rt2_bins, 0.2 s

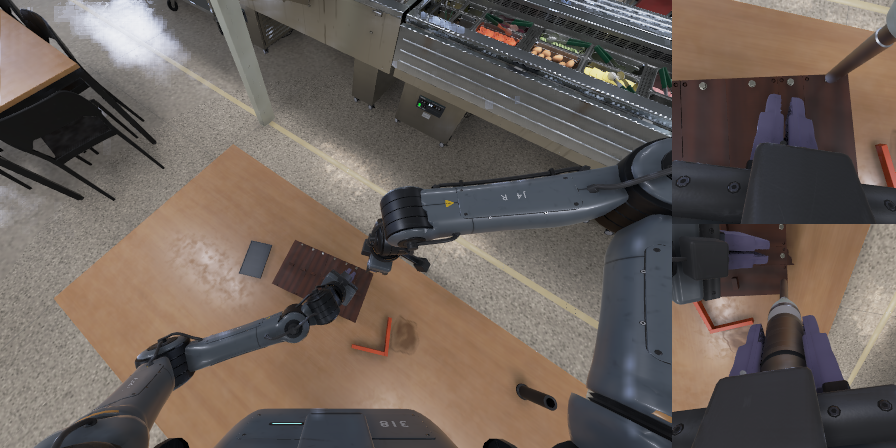R 355 -107 335, 0 2 -100, 96 -27 -1, 34. L 341 -46 184, 51 -38 -78, -59 -80 0, 8. Base. Head 0 68. Camera 217 0 947, 38 0 -93, 0 -100 0

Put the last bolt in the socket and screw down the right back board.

0 128 129 128 128 128 128 255 128 128 128 128 128 128 231 128 128 128 128 128
